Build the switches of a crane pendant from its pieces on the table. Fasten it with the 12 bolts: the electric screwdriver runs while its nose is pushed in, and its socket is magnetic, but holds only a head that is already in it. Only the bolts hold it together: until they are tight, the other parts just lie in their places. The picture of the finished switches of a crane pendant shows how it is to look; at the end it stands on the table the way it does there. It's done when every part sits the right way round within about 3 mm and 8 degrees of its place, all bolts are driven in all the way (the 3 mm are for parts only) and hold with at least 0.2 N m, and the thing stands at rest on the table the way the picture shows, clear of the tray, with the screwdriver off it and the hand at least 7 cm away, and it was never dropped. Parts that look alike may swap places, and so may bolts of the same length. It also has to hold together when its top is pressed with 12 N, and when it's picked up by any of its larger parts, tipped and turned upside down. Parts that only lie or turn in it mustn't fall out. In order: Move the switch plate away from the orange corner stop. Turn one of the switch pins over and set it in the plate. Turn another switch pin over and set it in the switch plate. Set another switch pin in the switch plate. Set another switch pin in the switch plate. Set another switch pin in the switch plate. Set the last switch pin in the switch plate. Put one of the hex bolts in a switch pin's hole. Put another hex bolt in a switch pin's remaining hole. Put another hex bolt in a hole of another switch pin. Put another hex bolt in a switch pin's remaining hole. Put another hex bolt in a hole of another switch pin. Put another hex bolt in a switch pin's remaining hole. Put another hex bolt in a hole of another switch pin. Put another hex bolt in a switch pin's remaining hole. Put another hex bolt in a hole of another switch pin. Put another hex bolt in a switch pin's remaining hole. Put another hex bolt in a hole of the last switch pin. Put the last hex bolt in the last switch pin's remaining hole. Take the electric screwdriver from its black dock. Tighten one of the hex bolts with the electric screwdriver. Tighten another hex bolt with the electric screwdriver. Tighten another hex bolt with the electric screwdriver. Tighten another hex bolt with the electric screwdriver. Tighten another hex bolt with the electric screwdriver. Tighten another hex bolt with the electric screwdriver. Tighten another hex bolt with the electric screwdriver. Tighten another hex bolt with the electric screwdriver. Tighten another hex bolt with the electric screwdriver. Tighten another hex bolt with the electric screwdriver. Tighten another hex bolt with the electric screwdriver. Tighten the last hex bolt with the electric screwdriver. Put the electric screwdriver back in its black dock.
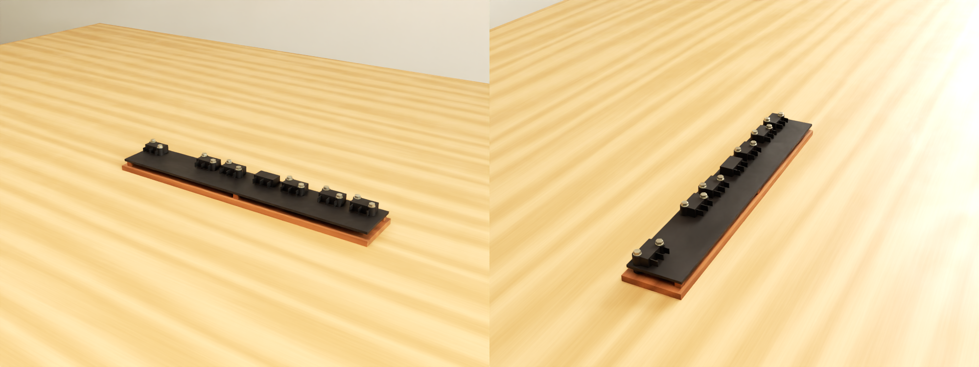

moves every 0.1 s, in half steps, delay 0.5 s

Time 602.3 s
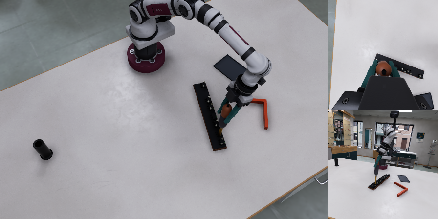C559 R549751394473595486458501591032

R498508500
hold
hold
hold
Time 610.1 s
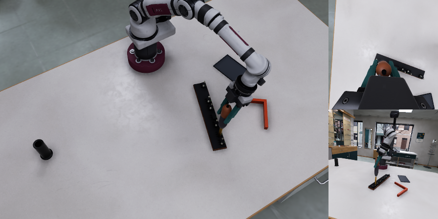C559 R549752394473595485458502591032

R492506539480502494500
R492506539483502496500
R492508539483502496500
R494510536483500496500
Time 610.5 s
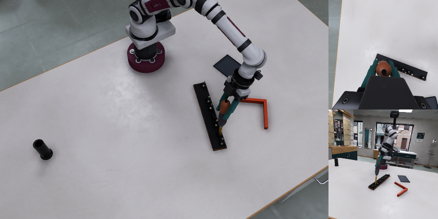C559 R548752398475593473458514589032

R493510534485500497500
R494510530487502497500
R497508523487502497500
R499502513
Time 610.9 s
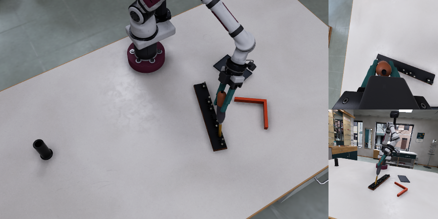C559 R546753406479587456459533585032

R499492504
R501480496504500501500
R504470489511500502500
R505462478520500506500
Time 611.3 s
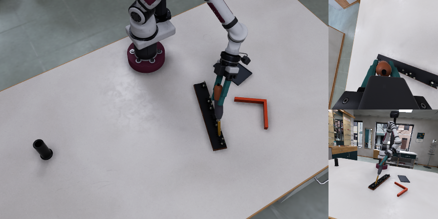C559 R545756412482580443460547579032

R507460468528500506500
R510468461534502507500
R513474456537500508500
R515480458535498509500
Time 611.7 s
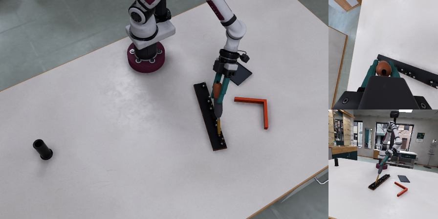C559 R545754412481581444460546580032

R514486462530498506500
R510492473521500504500
R506496482511500502500
hold
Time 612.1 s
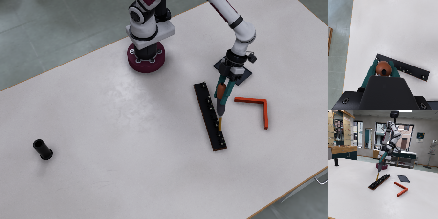C559 R547746406476591466460522589032

R502496498500498500500
hold
R500498500
hold
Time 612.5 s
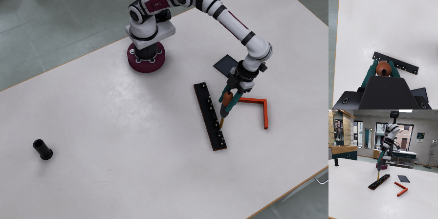C559 R550743399473595486459502591032

hold
hold
hold
hold
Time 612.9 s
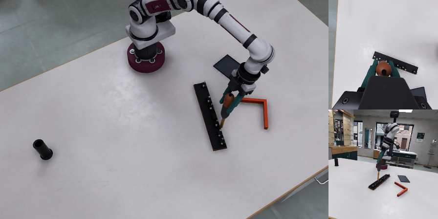C559 R550743399473595486458501591032

hold
hold
hold
hold
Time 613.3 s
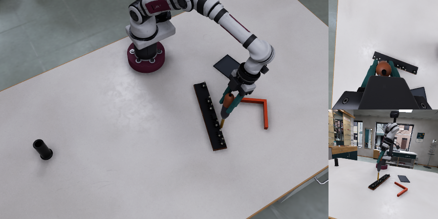C559 R550743399473595486458501591032

hold
hold
hold
hold
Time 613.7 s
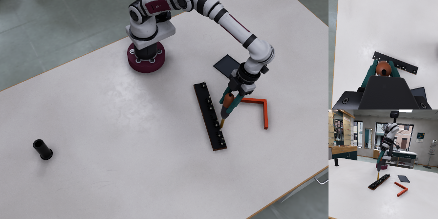C559 R550743399473595486458501591032

hold
hold
hold
hold
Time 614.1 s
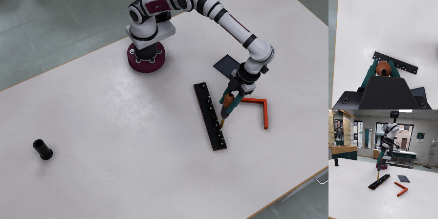C559 R550743399473595486458501591032

hold
hold
hold
hold
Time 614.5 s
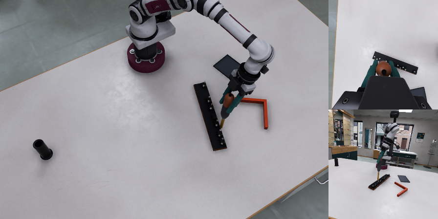C559 R550743399473595486458501591032

hold
hold
hold
hold
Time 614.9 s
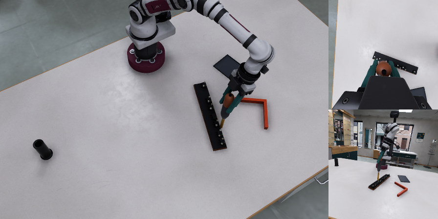C559 R550743399473595486458501591032

hold
hold
hold
hold
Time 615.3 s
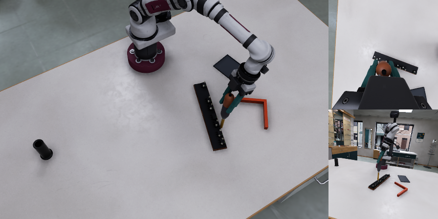C559 R550743399473595486458501591032

hold
R500502500
R502516500
R504524501
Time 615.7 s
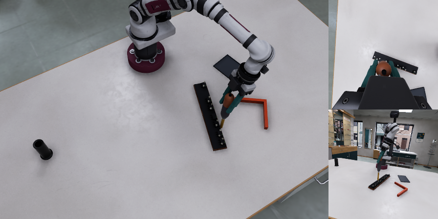C559 R550743399473595486458501591032

R504512501
R502498500
hold
R500502500
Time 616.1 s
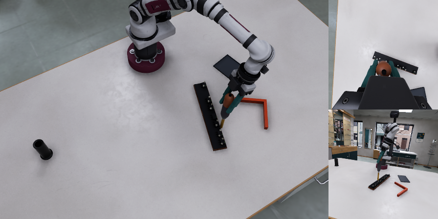C559 R550744399473595486458501591032

R500504500
R500504500
R500504500
R498504500
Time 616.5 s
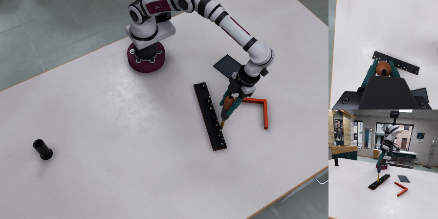C559 R550746399473595486458501591032

R498504500
hold
R500500500
R500502500
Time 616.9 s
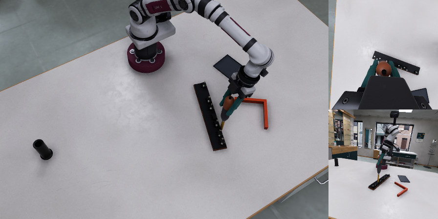C559 R550747399473595486458501591032

hold
R500502500
R500502500
R500502500
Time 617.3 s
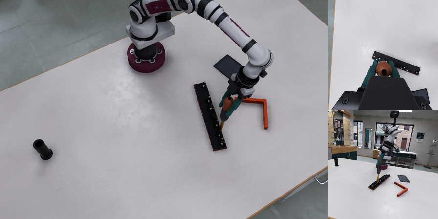C559 R550748399473595486458501591032

hold
R500504500
hold
hold
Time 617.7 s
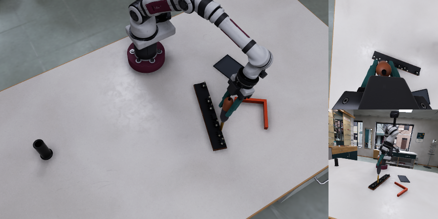C559 R550749399473595486458501591032

hold
R500504500
hold
hold
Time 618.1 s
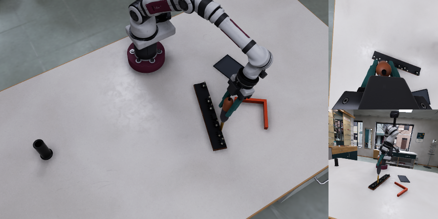C559 R550749399473595486458501591032

hold
hold
R498504500
hold
R500504500
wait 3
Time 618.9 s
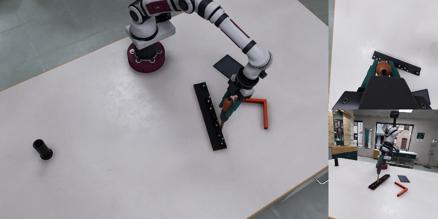C559 R550749399473595486458502591032

hold
hold
R500506500
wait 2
R500504500
R500506500
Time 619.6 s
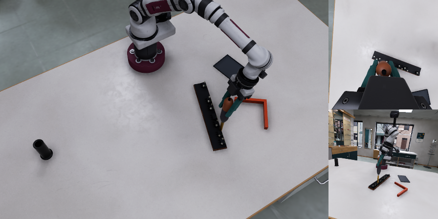C559 R550749399473595486458502591032

hold
R500506500
hold
hold
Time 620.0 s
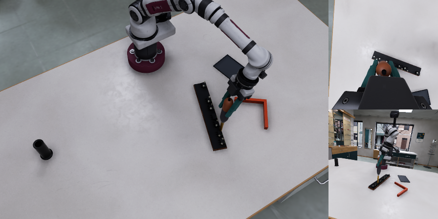C559 R550750399473595486458501591032

R500506500
hold
hold
hold
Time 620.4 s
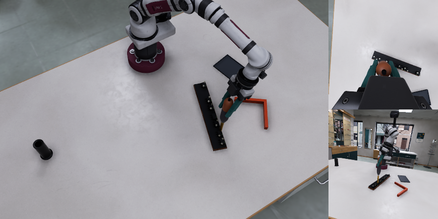C559 R550750399473595486458501591032

hold
hold
hold
hold
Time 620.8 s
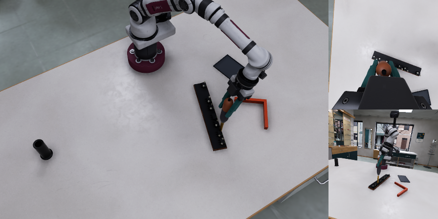C559 R550750399473595486458501591032

R498506500
hold
hold
hold
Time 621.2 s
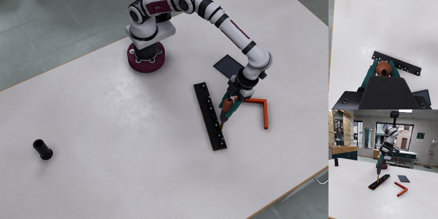C559 R550750399473595486458501591032

R500506500
hold
hold
hold
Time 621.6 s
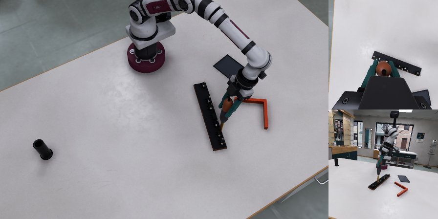C559 R550750399473595486458502591032

hold
R500506500
hold
hold
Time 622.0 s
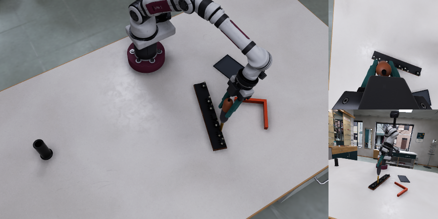C559 R550750399473595486458502591032

hold
hold
hold
hold
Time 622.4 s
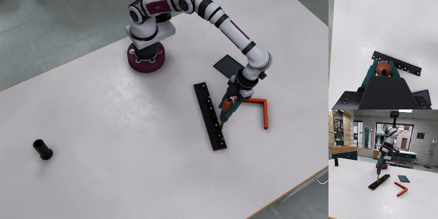C559 R550751399473595486458501591032

hold
R500506500
R500508500
hold
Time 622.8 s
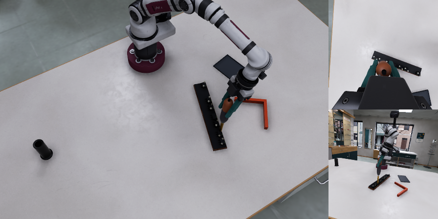C559 R550751399473595486458501591032

R498508500
hold
hold
R500508500
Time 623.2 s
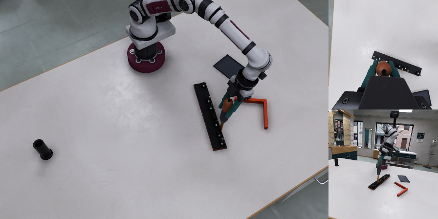C559 R550751399473595486458501591032

hold
R500508500
hold
R500508500
